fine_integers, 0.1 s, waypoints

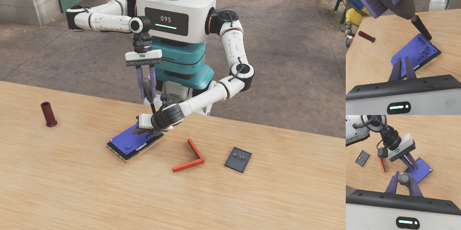R 453 70 234, 29 25 -92, 33 -93 -15, 30. L 519 46 90, -18 -68 -71, -66 62 -43, 14. Base. Camera 1254 525 893, -71 -31 -64, -41 91 1
45289,7044,23414,-28604,-4515,-4941,3047,51913,4559,9041,8323,-24238,8795,1359,0,0,0

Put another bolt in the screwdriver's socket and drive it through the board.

43792,10168,21172,-27409,-9594,-6532,45,51549,5568,7948,13545,-20589,6082,1359,0,1,2
